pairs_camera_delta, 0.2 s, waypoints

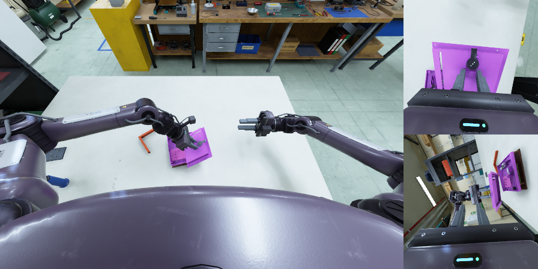R 175 -44 592, -100 0 0, 0 68 73, 26. L -35 48 650, 50 42 75, 21 79 -58, 25. Base. Head 0 60. Camera 752, 0 -50 -87

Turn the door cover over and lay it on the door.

R: position x=+0 y=+0 z=+0 | L: position x=-27 y=+20 z=+20 rotation rx=-0.3 ry=-12.8 rz=+7.3 grip=-25 | base forward=+0 left=+0 turn_left=+0.0 | head pan=+0.0 tilt=+0.1
